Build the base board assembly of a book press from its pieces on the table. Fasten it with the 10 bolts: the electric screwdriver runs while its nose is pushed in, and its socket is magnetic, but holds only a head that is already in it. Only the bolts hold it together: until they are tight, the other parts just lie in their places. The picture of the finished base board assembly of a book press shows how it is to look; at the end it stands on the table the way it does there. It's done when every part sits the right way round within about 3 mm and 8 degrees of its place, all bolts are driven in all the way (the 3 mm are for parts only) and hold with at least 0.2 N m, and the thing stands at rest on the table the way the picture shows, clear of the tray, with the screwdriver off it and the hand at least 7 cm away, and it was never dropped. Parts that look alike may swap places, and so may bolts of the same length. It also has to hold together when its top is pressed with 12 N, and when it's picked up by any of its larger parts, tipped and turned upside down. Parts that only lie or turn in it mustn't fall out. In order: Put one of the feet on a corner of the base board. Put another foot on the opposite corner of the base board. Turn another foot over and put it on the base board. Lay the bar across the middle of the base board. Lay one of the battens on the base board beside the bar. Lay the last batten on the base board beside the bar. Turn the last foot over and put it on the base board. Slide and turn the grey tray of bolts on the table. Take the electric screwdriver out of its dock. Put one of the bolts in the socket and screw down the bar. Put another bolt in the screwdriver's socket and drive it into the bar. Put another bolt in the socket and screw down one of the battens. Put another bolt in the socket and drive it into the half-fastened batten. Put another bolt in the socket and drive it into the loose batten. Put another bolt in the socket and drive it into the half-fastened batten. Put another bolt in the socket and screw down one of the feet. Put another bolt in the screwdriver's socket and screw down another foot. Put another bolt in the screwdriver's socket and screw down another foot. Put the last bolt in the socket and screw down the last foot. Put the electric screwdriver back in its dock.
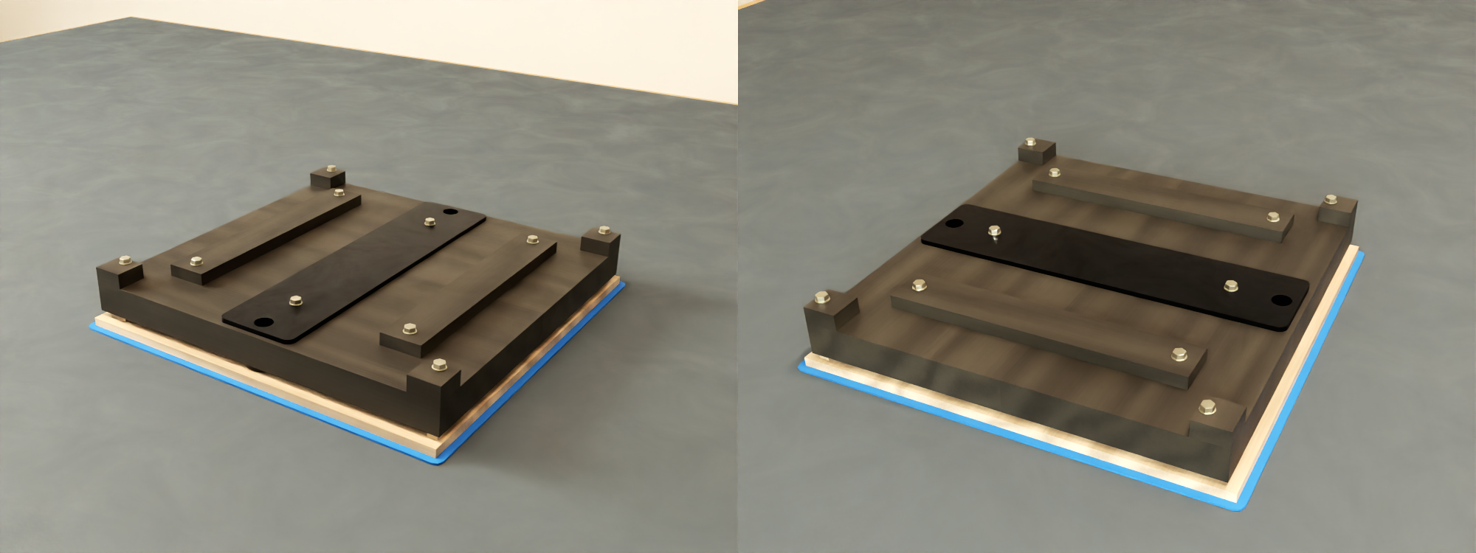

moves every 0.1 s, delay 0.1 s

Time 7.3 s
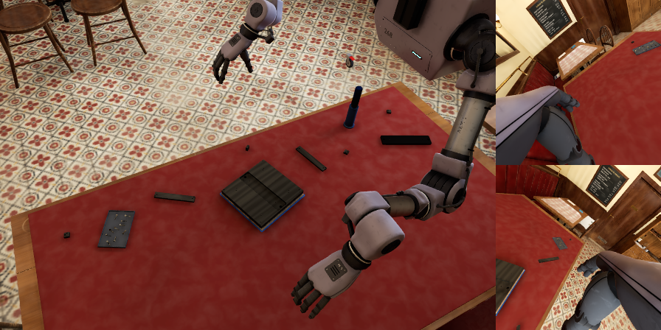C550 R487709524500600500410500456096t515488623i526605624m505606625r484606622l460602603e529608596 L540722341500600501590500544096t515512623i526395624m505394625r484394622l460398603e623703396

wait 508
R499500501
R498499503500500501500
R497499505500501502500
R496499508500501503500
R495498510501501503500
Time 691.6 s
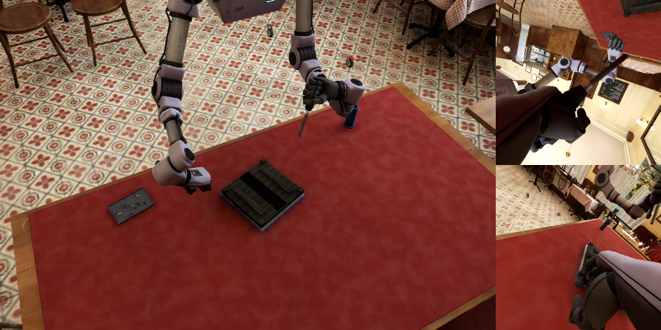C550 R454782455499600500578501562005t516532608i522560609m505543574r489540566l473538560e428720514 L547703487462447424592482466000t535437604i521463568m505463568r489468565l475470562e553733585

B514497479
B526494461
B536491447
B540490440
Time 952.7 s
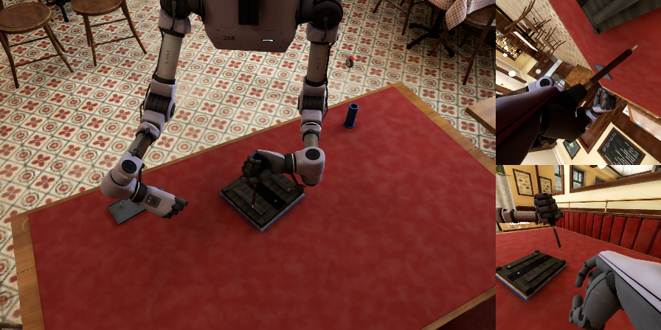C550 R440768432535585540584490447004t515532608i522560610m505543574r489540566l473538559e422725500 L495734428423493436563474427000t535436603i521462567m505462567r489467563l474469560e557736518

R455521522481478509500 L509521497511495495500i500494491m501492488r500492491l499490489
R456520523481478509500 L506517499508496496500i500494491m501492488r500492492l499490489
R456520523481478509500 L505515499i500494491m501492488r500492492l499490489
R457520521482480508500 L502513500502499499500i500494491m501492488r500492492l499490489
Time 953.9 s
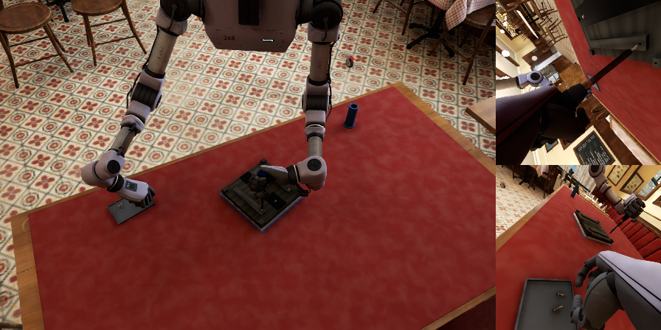C550 R403793448499600500600501508004t515532608i522560610m505543574r489540566l473538559e409725514 L500753427429511430568483429000t535436603i521462567m505462567r489467563l474469560e560736519

Li500494491m501492488r500492491l499490489
Li500494491m501492488r500492491l499490489
Li500494491m501492488r500492491l499490489
Li500494491m501492488r500492491l499490489
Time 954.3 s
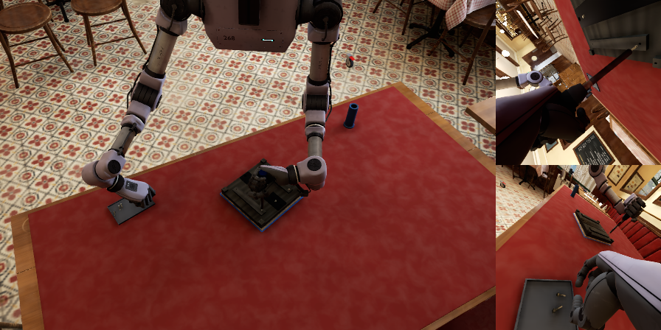C550 R403793448499600501600501508004t515532608i522560610m505543574r489540566l473538559e409725514 L500753427429511430568483429000t535436603i521462567m505462567r489467563l474469560e560736519

R500500500 Li500494491m501492488r500492491l499490489
Li500494491m501492488r500492491l499490489
Li500494491m501492488r500492491l499490489
Li500494491m501492488r500492491l499490489
Li500494491m501492488r500492491l499490489
Li500494491m501492488r500492491l499490489
Li500494491m501492488r500492491l499490489
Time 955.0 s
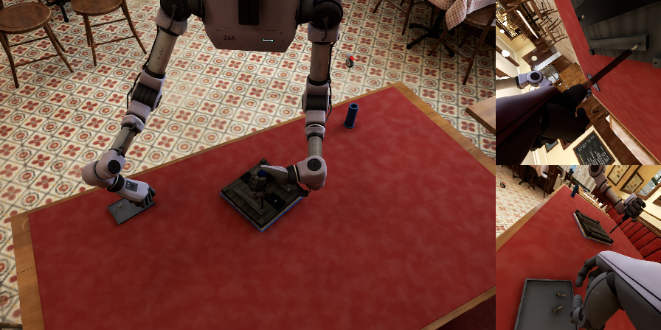C550 R403793448499600501600501508004t515532608i522560610m505543574r489540566l473538559e409725514 L500753427429511430568483429000t535436603i521462567m505462567r489467563l474469560e560736519

Li500494491m501492488r500492491l499490489
Li500494491m501492488r500492491l499490489
Li500494491m501492488r500492491l499490489
Li500494491m501492488r500492491l499490489
Li500494491m501492488r500492491l499490489
Li500494491m501492488r500492491l499490489
Li500494491m501492488r500492491l499490489
Li500494491m501492488r500492491l499490489
Li500494491m501492488r500492491l499490489
Li500494491m501492488r500492491l499490489
Li500494491m501492488r500492491l499490489
Li500494491m501492488r500492491l499490489
Li500494491m501492488r500492491l499490489
Li500494491m501492488r500492491l499490489
Li500494491m501492488r500492491l499490489
Li500494491m501492488r500492491l499490489
Li500494491m501492488r500492491l499490489
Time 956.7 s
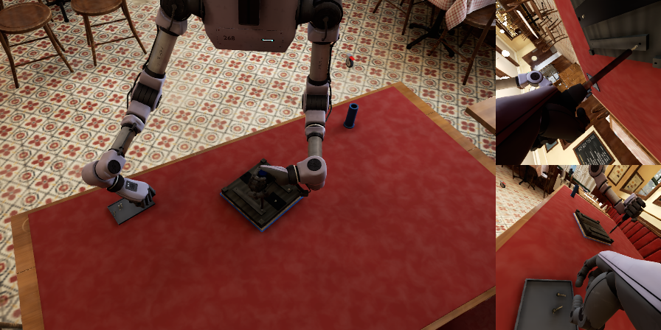C550 R403793448499600501600501508004t515532608i522560610m505543574r489540566l473538559e409725514 L500753427429511430568483429000t535436603i521462567m505462567r489467563l474469560e560736519

Li500494491m501492488r500492491l499490489
Li500494491m501492488r500492491l499490489
Li500494491m501492488r500492491l499490489
Li500494491m501492488r500492491l499490489
Li500494491m501492488r500492491l499490489
Li500494490m501492488r500492491l499490489
Li500494490m501492488r500492491l499490489
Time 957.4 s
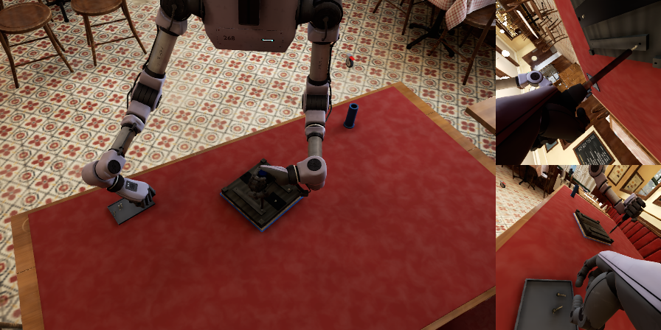C550 R403793448499600501600501508004t515532608i522560610m505543574r489540566l473538559e409725514 L500753427429511430568483429000t535436603i521462567m505462567r489467563l474469560e560736519

Li500494491m501492488r500492491l499490489
Li500494491m501492488r500492491l499490489
Li500494491m501492488r500492491l499490489
Li500494491m501492488r500492491l499490489
Li500494491m501492488r500492491l499490489
Li500494491m501492488r500492491l499490489
Li500494491m501492488r500492491l499490489
Li500494491m501492488r500492491l499490489
Li500494491m501492488r500492491l499490489
Li500494491m501492488r500492491l499490489
Li500494491m501492488r500492491l499490489
Li500494491m501492488r500492491l499490489
Li500494491m501492488r500492491l499490489
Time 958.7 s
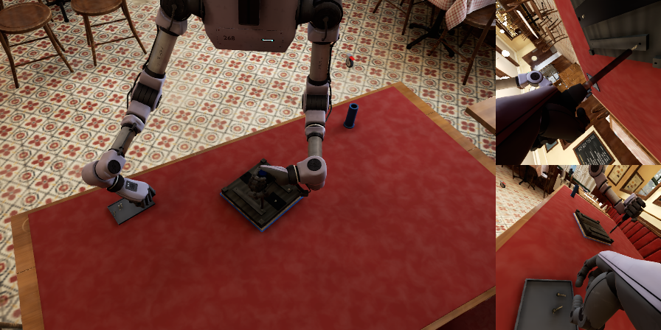C550 R403793448499600501600501508004t515532608i522560610m505543574r489540566l473538559e409725514 L500753427429511430568483429000t535436603i521462567m505462567r489467563l474469560e560736519

Li500494491m501492488r500492491l499490489
Li500494491m501492488r500492491l499490489
Li500494491m501492488r500492491l499490489
Li500494491m501492488r500492491l499490489
Li500494491m501492488r500492492l499490489
Li500494491m501492488r500492492l499490489
Li500494491m501492488r500492491l499490489
Li500494491m501492488r500492491l499490489
Li500494491m501492488r500492491l499490489
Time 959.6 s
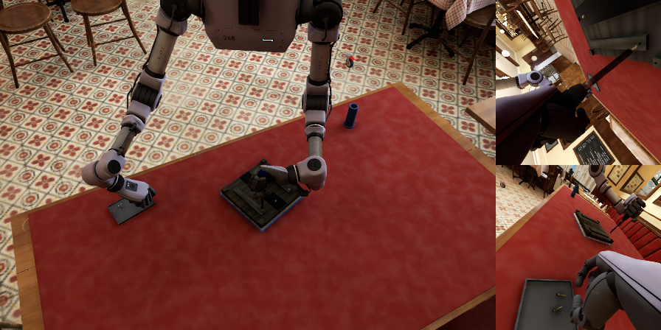C550 R403793448499600501600501508004t515532608i522560610m505543574r489540566l473538559e409725514 L500753427429511430568483429000t535436603i521462567m505462567r489467563l474469560e560736519

Li500494491m501492488r500492491l499490489
Li500494491m501492488r500492491l499490489
Li500494491m501492488r500492491l499490489
Li500494491m501492488r500492491l499490489
Li500494491m501492488r500492491l499490489
L500501500i500494491m501492488r500492491l499490489
L500502499i500494491m501492488r500492491l499490489
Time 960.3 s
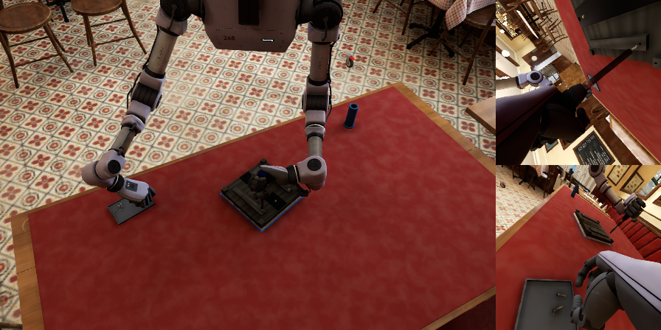C550 R403793448499600501600501508004t515532608i522560610m505543574r489540566l473538559e409725514 L500753427429511430568483429000t535436603i521462567m505462567r489467563l474469560e560736519

L500503499i500494491m501492488r500492492l499490489
L500502499i500494491m501492488r500492492l499490489
L500502500i500494491m501492488r500492491l499490489
Li500494491m501492488r500492491l499490489
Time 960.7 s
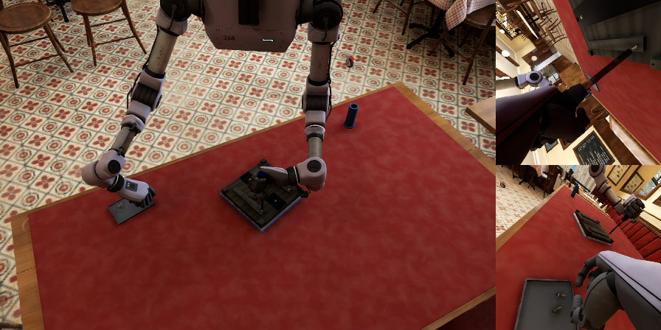C550 R403793448499600501600501508004t515532608i522560610m505543574r489540566l473538559e409725514 L500754426429511430568483429000t535436603i521462567m505462567r489467563l474469560e560736519

L500501500i500494491m501492488r500492491l499490489
L500502500i500494491m501492488r500492491l499490489
L500502500i500494492m501492488r500492491l499490489
L500502500i500494492m501492488r500492491l499490489
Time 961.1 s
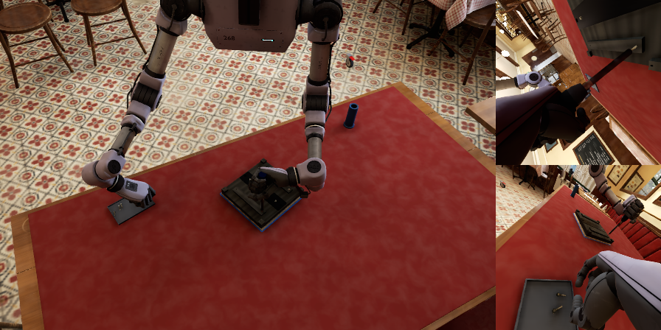C550 R403793448499600501600501508004t515532608i522560610m505543574r489540566l473538559e409725514 L500755427429511430568483429000t535436603i521462567m505462567r489467563l474469560e560736519

L500503500i500494491m501492488r500492491l499490489
L500503500i500494491m501492488r500492491l499490489
L500502500i500494491m501492488r500492491l499490489
Li500494491m501492488r500492491l499490489
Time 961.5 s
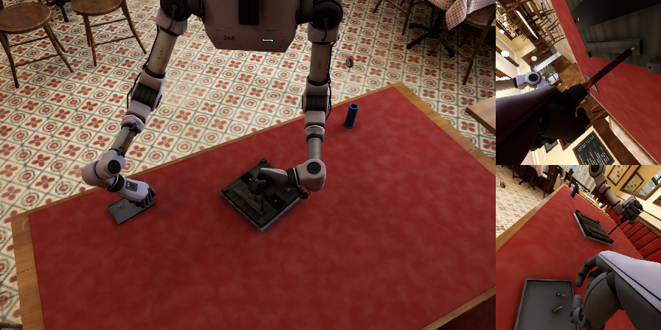C550 R403793448499600501600501508004t515532608i522560610m505543574r489540566l473538559e409725514 L500756427429511430568483429000t535436603i521462567m505462567r489467563l474469560e560736519

Li500494491m501492488r500492492l499490489
Li500494491m501492488r500492492l499490489
Li500494491m501492488r500492491l499490489
Li500494491m501492488r500492491l499490489
Li500494491m501492488r500492491l499490489
Li500494491m501492488r500492491l499490489
L500502500i500494491m501492488r500492491l499490489
L500504500i500494491m501492488r500492491l499490489
L500505500i500494491m501492488r500492491l499490489
L500506500i500494492m501492488r500492491l499490489
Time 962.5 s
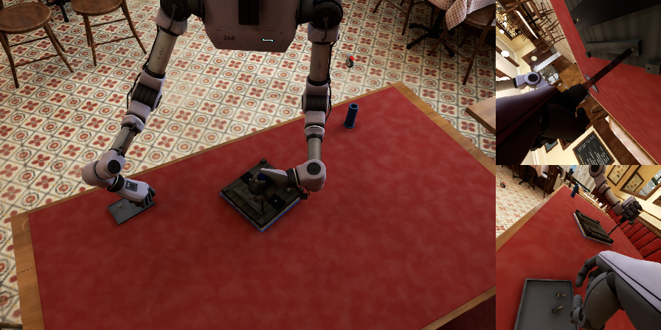C550 R403793448499600501600501508004t515532608i522560610m505543574r489540566l473538559e409725514 L500757426429511430568483429000t535436603i521462567m505462567r489467563l474469560e560736519

Li500494492m501492488r500492491l499490489
Li500494491m501492488r500492491l499490489
Li500494491m501492488r500492492l499490489
Li500494491m501492488r500492492l499490489
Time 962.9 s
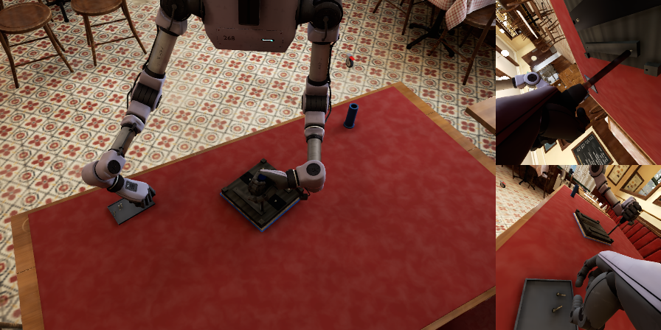C550 R403793448499600500600501508004t515532608i522560610m505543574r489540566l473538559e409725514 L500757426430512430568483429000t535436603i521462567m505462567r489467563l474469560e559736519

Li500494491m501492488r500492491l499490489
L501504501i500494491m501492488r500492491l499490489
Li500494491m501492488r500492491l499490489
L501504502i500494491m501492488r500492491l499490489
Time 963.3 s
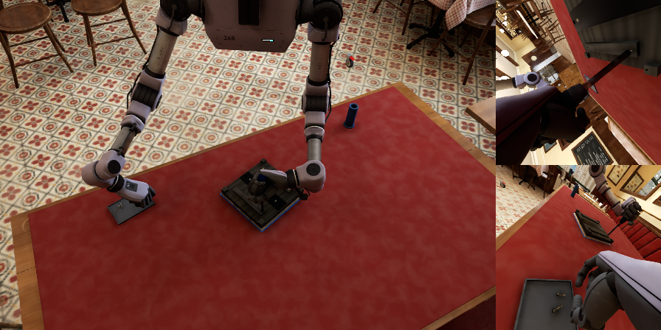C550 R403793448499600500600501508004t515532608i522560610m505543574r489540566l473538559e409725514 L500758426430512430568483429000t535436603i521462567m505462567r489467563l474469560e559736519

L501504502i500494491m501492488r500492491l499490489
Li500494491m501492488r500492491l499490489
L500505501i500494491m501492488r500492492l499490490
Li500494491m501492488r500492492l499490490
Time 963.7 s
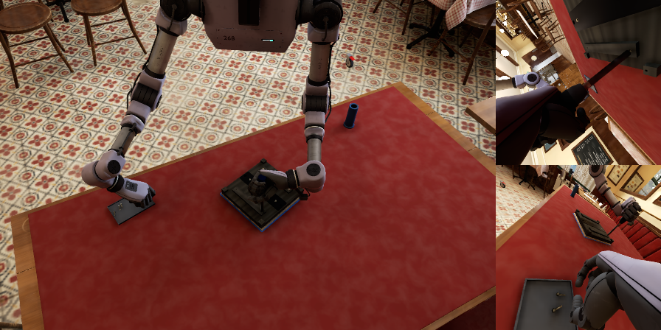C550 R403793448499600500600501508004t515532608i522560610m505543574r489540566l473538559e409725514 L500758426430512430568484429000t535436603i521462567m505462567r489467563l474469559e560736519

Li500494491m501492488r500492492l499490489
Li500494491m501492488r500492491l499490489
L501504502i500494491m501492488r500492491l499490489
Li500494491m501492488r500492491l499490489
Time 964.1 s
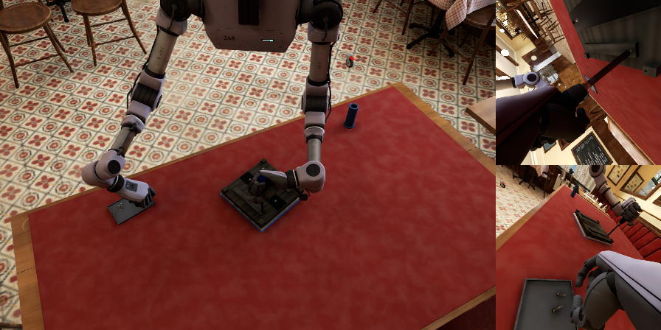C550 R403793448499600500600501508004t515532608i522560610m505543574r489540566l473538559e409725514 L500758426430512430568484429000t535436603i521462567m505462567r489467563l474469560e559736518

Li500494491m501492488r500492491l499490489
Li500494491m501492488r500492491l499490489
Li500494491m501492488r500492491l499490489
L501505502i500494491m501492488r500492491l499490489
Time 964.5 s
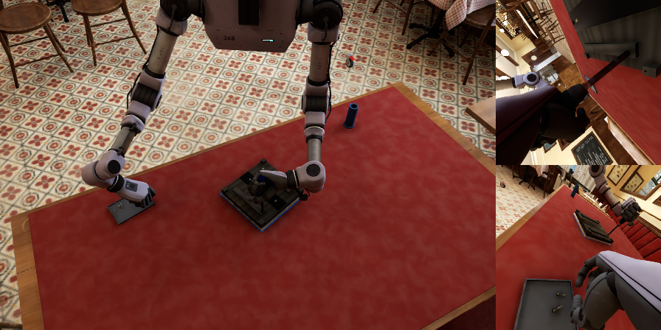C550 R403793448499600500600501508004t515532608i522560610m505543574r489540566l473538559e409725514 L500758426430512430568484429000t535436603i521462567m505462567r489467563l474469559e559736518

Li500494491m501492488r500492492l499490489
Li500494491m501492488r500492492l499490489
Li500494491m501492488r500492492l499490489
Li500494491m501492488r500492491l499490489
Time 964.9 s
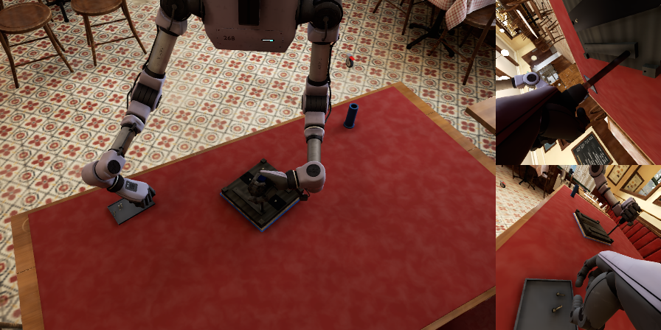C550 R403793448499600500600501508004t515532608i522560610m505543574r489540566l473538559e409725514 L500759426430512430568484429000t535436603i521462567m505462567r489467563l474469559e559736518

Li500494491m501492488r500492491l499490489
L500505502i500494491m501492488r500492491l499490490
Li500494491m501492488r500492491l499490490
Li500494491m501492488r500492491l499490489
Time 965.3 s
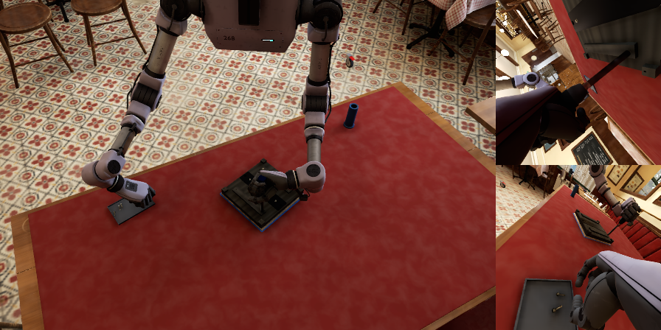C550 R403793448499600500600501508004t515532608i522560610m505543574r489540566l473538559e409725514 L500759426430512430568484429000t535436603i521462567m505462567r489467563l474469560e559736518

Li500494491m501492488r500492491l499490489
L501504502i500494491m501492488r500492492l499490489
Li500494491m501492488r500492492l499490489
Li500494491m501492488r500492492l499490489
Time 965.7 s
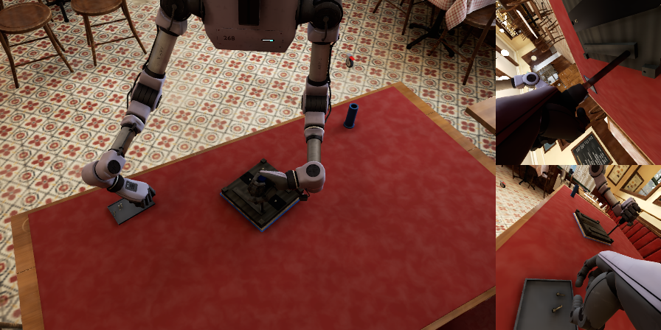C550 R403793448499600500600501508004t515532608i522560610m505543574r489540566l473538559e409725514 L500759426430512430568483429000t535436603i521462567m505462567r489467563l474469560e559736518

L501505502i500494491m501492488r500492491l499490489
Li500494491m501492488r500492491l499490489
Li500494491m501492488r500492491l499490489
Li500494491m501492488r500492491l499490489
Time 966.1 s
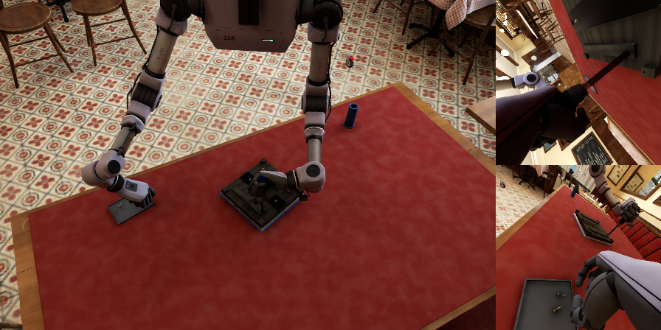C550 R403793448499600500600501508004t515532608i522560610m505543574r489540566l473538559e409725514 L500759426430512430568484429000t535436603i521462567m505462567r489467563l474469559e559736518

Li500494491m501492488r500492492l499490489
Li500494491m501492488r500492492l499490489
L500505502i500494491m501492488r500492492l499490489
Li500494491m501492488r500492491l499490489
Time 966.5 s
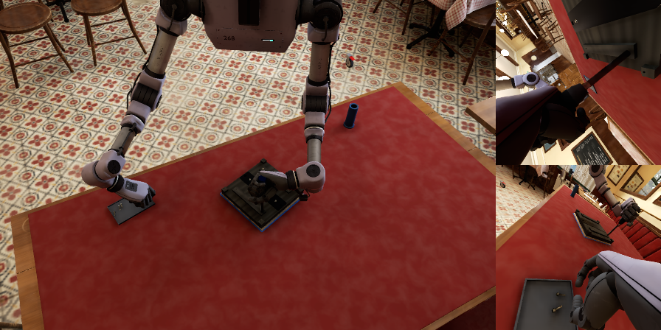C550 R403793448499600500600501508004t515532608i522560610m505543574r489540566l473538559e409725514 L500759426430512430568484429000t535436603i521462567m505462567r489467563l474469559e559736518

Li500494491m501492488r501492491l499490489
Li500494491m501492488r501492491l499490489
Li500494491m501492488r501492491l499490490
L501505502i500494491m501492488r500492492l499490490
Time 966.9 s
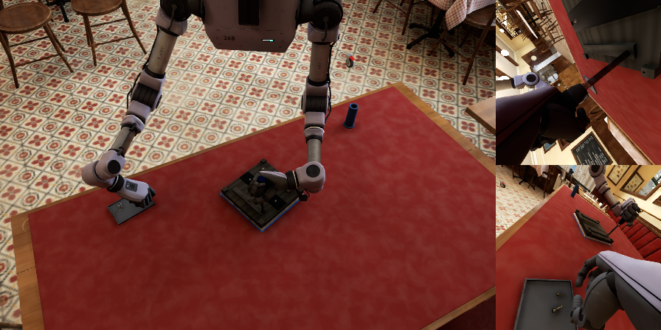C550 R403793448499600500600501508004t515532608i522560610m505543574r489540566l473538559e409725514 L500759426430512430568483429000t535436603i521462567m505462567r489467563l474469559e559736518

Li500494491m501492488r500492492l499490489
Li500494491m501492488r500492492l499490489
Li500494491m501492488r501492491l499490489
Li500494491m501492488r501492491l499490489
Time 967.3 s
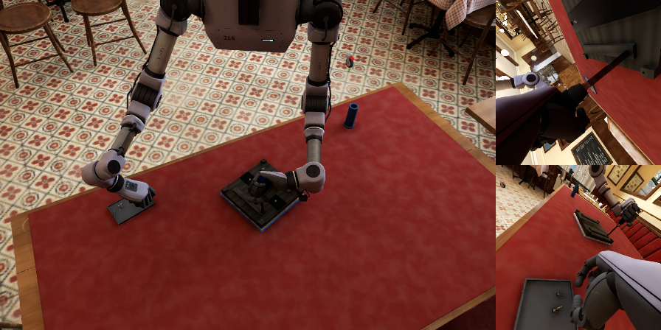C550 R403793448499600500600501508004t515532608i522560610m505543574r489540566l473538559e409725514 L500759426430512430568484429000t535436603i521462567m505462567r489467563l474469560e559736518

Li500494491m501492488r501492491l499490489
Li500494492m501492488r500491492l499490490
Li500494492m501492488r500492492l499490490
Li500494492m501492488r500492492l499490490
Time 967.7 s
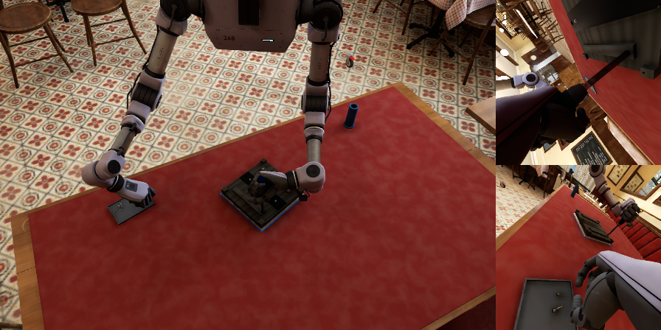C550 R403793448499600500600501508004t515532608i522560610m505543574r489540566l473538559e409725514 L500759426430512430568484429000t535436603i521462567m505462567r489467563l474469559e559736518

Li500494492m501492488r500492492l499490490
L501505502i500494492m501492488r500492492l499490489
Li500494491m501492488r501492492l499490489
Li500494491m501492488r501492491l499490489
Li500494491m501492488r501492491l499490489
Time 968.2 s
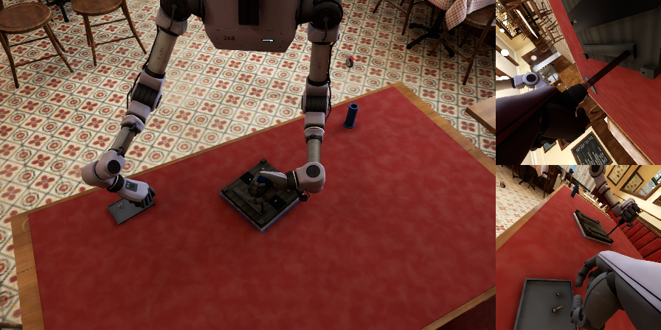C550 R403793448499600500600501508004t515532608i522560610m505543574r489540566l473538559e409725514 L500759426430512430568484429000t535436603i521462567m505462567r489467563l474469560e559736518

Li500494491m501492488r501492491l499490489
Li500494491m501492488r501492492l499490489
Li500494491m501492488r501492492l499490489
Li500494491m501492488r501492492l499490489
Li500494491m501492488r501492491l499490489
Li500494491m501492488r501492491l499490489
Li500494491m501492488r501492491l499490489
Li500494491m501492488r501492492l499490489
Li500494491m501492489r501492492l499490489
Li500494491m501492489r501492492l499490489
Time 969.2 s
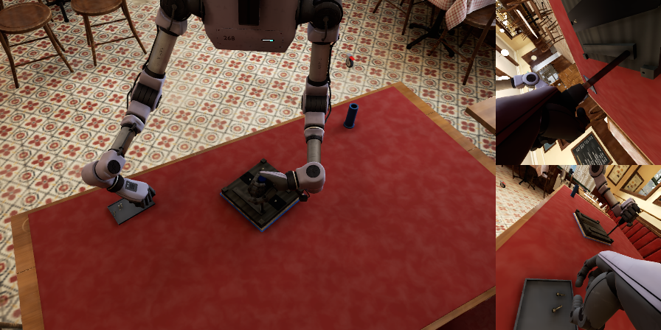C550 R403793448499600500600501508004t515532608i522560610m505543574r489540566l473538559e409725514 L500759426430512430568484429000t535436603i521462567m505462567r489467563l474469559e559736518

Li500494491m501492488r501492492l499490489
Li500494491m501492488r501492491l499490489
Li500494491m501492488r501492491l499490489
Li500494491m501492488r501492491l499490489
Li500494491m501492488r501492492l499490489
Li500494491m501492488r501492492l499490489
Li500494491m501492488r501492492l499490489
Li500494491m501492488r501492491l499490489
Li500494491m501492488r501492491l499490489
Li500494491m501492488r501492491l499490489
Li500494491m501492488r501492492l499490489
Li500494491m501492488r501492492l499490489
Li500494491m501492488r501492492l499490489
Li500494491m501492488r501492491l499490489
Li500494491m501492488r501492491l499490489
Li500494491m501492488r501492491l499490489
Li500494491m501492488r501492492l499490489
Li500494491m501492488r501492492l499490489
Li500494491m501492488r501492492l499490489
Li500494491m501492488r501492491l499490489
Li500494491m501492488r501492491l499490489
Li500494491m501492488r501492491l499490489
Li500494491m501492488r501492492l499490489
Li500494491m501492488r501492492l499490489
Li500494491m501492488r501492492l499490489
Li500494491m501493488r501492492l499490489
Li500494491m501493488r501492491l499490489
Li500494491m501492488r501492491l499490489
Li500494491m501492488r501492491l499490489
Li500494491m501493488r501492492l499490489
Li500494491m501493488r501492492l499490489
Li500494491m501493488r501492492l499490489
Li500494491m501492488r501492492l499490489
Li500494491m501492488r501492491l499490489
Li500494491m501493488r501492491l499490489
Li500494491m501493488r501492491l499490489
Li500494491m501493488r501492492l499490489
Li500494491m501493488r501492492l499490489
Li500494491m501493488r501492492l499490489
Li500494491m501493488r501492492l499490489
Li500494491m501493488r501492491l499490489
Li500494491m501493488r501492491l499490489
Li500494491m501493488r501492491l499490489
Li500494491m501493488r501492492l499490489
Li500494491m501493488r501492492l499490489
Li500494491m501493488r501492492l499490489
Li500494491m501493488r501492492l499490489
Li500494491m501493488r501492492l499490489
Li500494491m501493488r501492491l499490489
Li500494491m501493488r501492491l499490489
Li500494491m501493488r501492491l499490489
Li500494491m501493488r501492492l499490489
Li500494491m501493488r501492492l499490489
Li500494491m501493488r501492492l499490489
Li500494491m501493488r501492492l499490489
Li500494491m502493487r501492492l499490489
Li500494491m502493487r501492491l499490489
Li500494491m502493488r501492491l499490489
Li500494491m501492488r501492492l499490489
Li500494491m501492488r501492492l499490489
Li500494491m501492488r501492492l499490489
Li500494491m501492488r501492491l499490489
Li500494491m501492488r501492491l499490489
Li500494491m501492489r501492491l499490489
Li500494491m501492489r501492492l499490489
Li500494491m501492489r501492492l499490489
Li500494491m501492489r501492492l499490489
Li500494491m501492488r501492492l499490489
Li500494491m501492488r501492491l499490489
Li500494491m501492488r501492491l499490489
Li500494491m501492488r501492491l499490489
Li500494491m501492488r501492492l499490489
Li500494491m501492488r501492492l499490489
Li500494491m501492488r501492492l499490489
Li500494491m501492488r501492492l499490489
Li500494491m501492488r501492492l499490489
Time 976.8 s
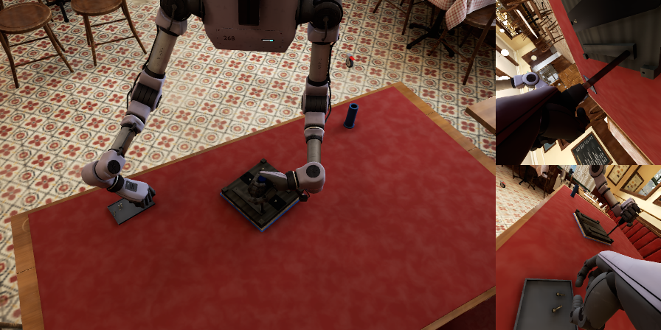C550 R403793448499600500600501508004t515532608i522560610m505543574r489540566l473538559e409725514 L500759426430512430568484429000t535436603i521462567m505462567r489467563l474469559e559736518

Li500494491m501492488r501492492l499490489
Li500494491m501492488r501492491l499490489
Li500494491m501492489r501492491l499490489
Li500494491m501492489r501492491l499490489
Li500494491m501492488r501492492l499490489
Li500494491m501492488r501492492l499490489
Li500494491m501492488r501492492l499490489
Li500494491m501492488r501492492l499490489
Li500494491m501492488r501492492l499490489
Li500494491m501492488r501492491l499490489
Li500494491m501492488r501492491l499490489
Li500494491m501492488r501492491l499490489
Li500494491m501492488r501492492l499490489
Li500494491m501492488r501492492l499490489
Li500494491m501492488r501492492l499490489
Li500494491m501492488r501492492l499490489
Li500494491m501492488r501492492l499490489
Li500494491m501492488r501492492l499490489
Li500494491m501492488r501492491l499490489
Li500494491m501492488r501492491l499490489
Li500494491m501492488r501492492l499490489
Li500494491m501492488r501492492l499490489
Li500494491m501492488r501492492l499490489
Li500494491m501492488r501492492l499490489
Li500494491m501492488r501492492l499490489
Li500494491m501492488r501492491l499490489
Li500494491m501492488r501492491l499490489
Li500494491m501492488r501492491l499490489
Li499494491m502492488r501492492l499490489
Li499494491m502492488r501492492l499490489
Li499494491m502492488r501492492l499490489
R496499499500504500500 Li499494491m502492488r501492492l499490489
R491497498500510500500 Li499494491m502492488r501492492l499490489
R483497495500519500500 Li499494491m502493488r501492492l499490489
R476499493500527500500 Li499494491m502493488r501492492l499490489
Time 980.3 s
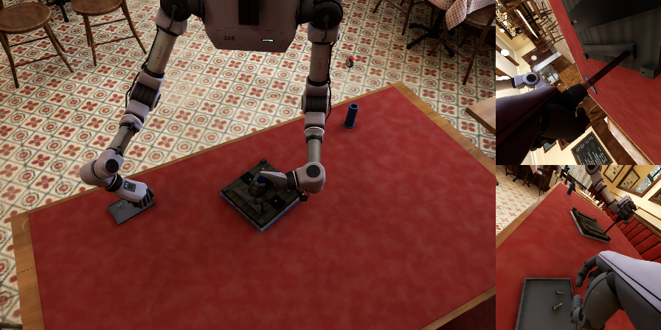C550 R401792447499600501600501501004t515532608i522560610m505543574r489540566l473538559e407724515 L500759426430512430568484429000t535436603i521462567m505462567r489467563l474469559e559736518

R470500491500533500500 Li499494491m502492488r501492491l499490489
R467500490499537500500 Li499494491m502492488r501492491l499490489
R466500489499538500500 Li499494491m502492488r501492492l499490489
R466500489499538500500 Li499494491m502492488r501492492l499490489
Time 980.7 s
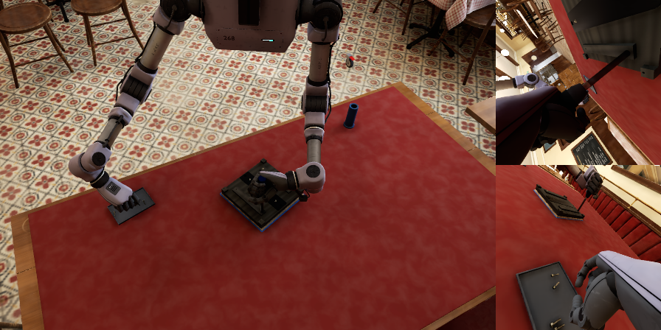C550 R389791443499600501589501455004t515532608i522560610m505543574r489540566l473538559e399721521 L500759426430512430568484429000t535436603i521462567m505462567r489467563l474469559e559736518

R468500490499536500500 Li499494491m502492488r501492492l499490489
R472501492499532501500 Li499494491m502492488r501492492l499490489
R481502495500522501500 Li499494491m502492488r501492492l499490489
R487502497500515500500 Li499494491m502492488r501492492l499490489
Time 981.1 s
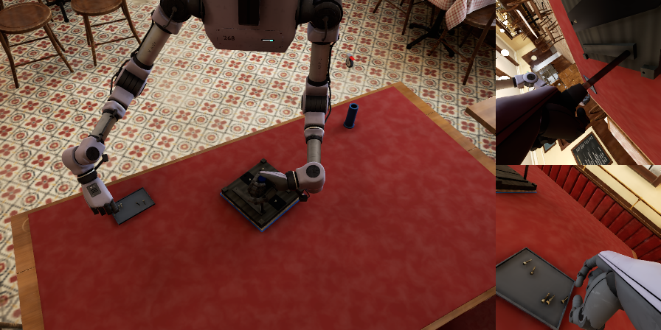C550 R375791439500600501555500417004t515532608i522560610m505543574r489540566l473538559e394719526 L500759426430512430568484429000t535436603i521462567m505462567r489467563l474469559e559736518

R493502498 Li499494491m502493488r501492492l499490489
R498501500499502501500 Li499494491m502493488r501492491l499490489
Li499494491m502492488r501492491l499490489
Li499494491m502492488r501492492l499490489
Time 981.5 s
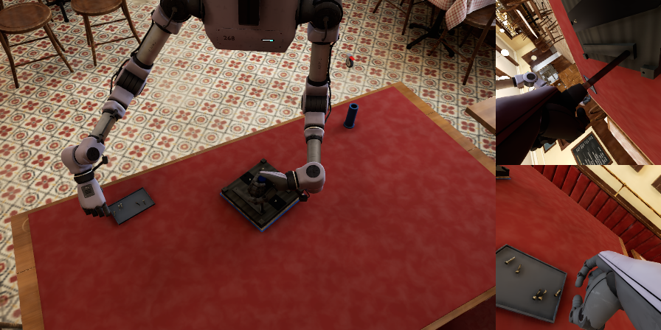C550 R372792437500600500543500410004t515532608i522560610m505543574r489540566l473538559e394719526 L500759426430512430568484429000t535436603i521462567m505462567r489467563l474469559e559736518

Li499494491m502492488r501492492l499490489
Li499494491m502492488r501492492l499490489
Li499494491m502492488r501492492l499490489
Li499494491m502492488r501492492l499490489
Li499494491m502492488r501492492l499490489
Li499494491m502492488r501492492l499490489
Li499494491m502492488r501492492l499490489
Li499494491m502492488r501492491l499490489
Li499494491m502492488r501492491l499490489
Li499494491m502492488r501492492l499490489
Li499494491m502492488r501492492l499490489
Li499494491m502492488r501492492l499490489
Li499494491m502492488r501492492l499490489
Li499494491m502492488r501492492l499490489
Li499494491m502492488r501492492l499490489
Li499494491m502492488r501492492l499490489
Li499494491m502492488r501492492l499490489
Li499494491m502492488r501492492l499490488
Li499494491m502492488r501492491l499490488
Li499494491m502492488r501492491l499490489
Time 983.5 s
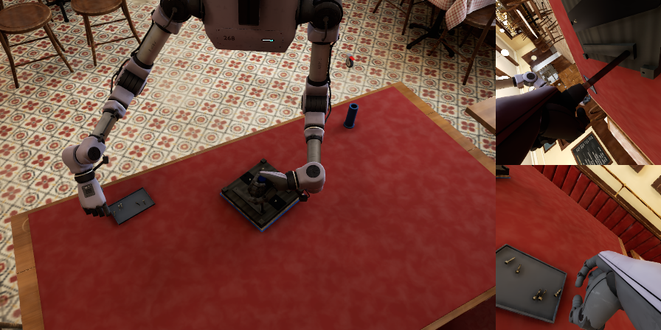C550 R372792438500600500544500410004t515532608i522560610m505543574r489540566l473538559e394719527 L500759426430512430568484429000t535436603i521462567m505462567r489467563l474469559e559736518

Li499494491m502492488r501492492l499490489
Li499494491m502492488r501492492l499490489
Li499494491m502492488r501492492l499490489
Li499494491m502492488r501492492l499490489
Li499494491m502492488r501492492l499490489
Li499494491m502492488r501492492l499490489
Li499494491m502492488r501492492l499490489
Li499494491m502492488r501492492l499490489
Li499494491m502492488r501492492l499490489
Li499494491m502492488r501492492l499490489
Li499494491m502492488r501492492l499490489
Li499494491m502492488r501492492l499490489
Li499494491m502492488r501492492l499490489
Li499494491m502492488r501492492l499490489
Li499494491m502492488r501492492l499490489
Li499494491m502492488r501492492l499490489
Li499494491m502492488r501492492l499490489
Li499494491m502492488r501492492l499490490
Li499494491m502492488r501492492l499490490
Li499494491m502492488r501492492l499490489
Li499494491m502492488r501492492l499490489
Li499494491m502492488r501492492l499490489
Li499494491m502492488r501492492l499490489
Li499494491m502492488r501492492l499490489
Li499494491m502492488r501492492l499490489
Li499494491m502492488r501492492l499490489
Li499494491m502492488r501492492l499490489
Li499494491m502492488r501492492l499490489
Li499494491m502492488r501492492l499490489
Li499494491m502492488r501492492l499490489
Li499494491m502492488r501492492l499490489
Li499494491m502492488r501492492l499490489
Li499494491m502492488r501492492l499490489
Li499494491m502492488r501492492l499490489
Li499494491m502492488r501492492l499490489
Li499494491m502492488r501492492l499490489
Li499494491m502492488r501492492l499490489
Li499494491m502492488r501492492l499490489
Li499494491m502492488r501492492l499490489
Li499494491m502492488r501492492l499490489
Li499494491m502492488r501492492l499490489
Li499494491m502492488r501492492l499490489
Li499494491m502492488r501492492l499490489
Li499494491m502492488r501492492l499490489
Li499494491m502492488r501492492l499490489
Li499494491m502492488r501492492l499490489
Li499494491m502492488r501492492l499490489
Li499494491m502492488r501492492l499490489
Li499494491m502492488r501492492l499490489
Li499494491m502492488r501492492l499490489
Li499494491m502492488r501492492l499490489
Li499494491m502492488r501492492l499490489
Li499494491m502492488r501492492l499490489
Li499494491m502492488r501492492l499490489
Li499494491m502492488r501492492l499490489
Li499494491m502492488r501492492l499490489
Rt501503496i500496506 Li499494491m502492488r501492492l499490489
Rt503508489i499495513 Li499494491m502492488r501492492l499490489
Rt505510478i499490513 Li499494491m502492488r501492492l499490489
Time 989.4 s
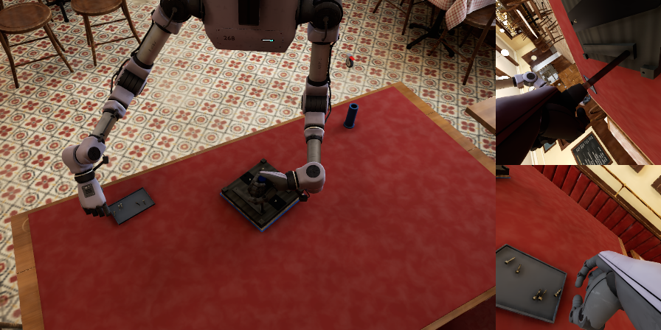C550 R372792438500600500544500410003t516533607i522560612m505543574r489540566l473538559e394719527 L500759426430512430568484429000t535436603i521462567m505462567r489467563l474469559e559736518

Rt504508478i499489507 Li499494491m502492488r501492492l499490489
Rt502503487i499492501 Li499494491m502492488r501492492l499490489
Rt501501494i500495499 Li499494491m502492488r501492492l499490489
Rt500500497 Li499494491m502492488r501492492l499490489
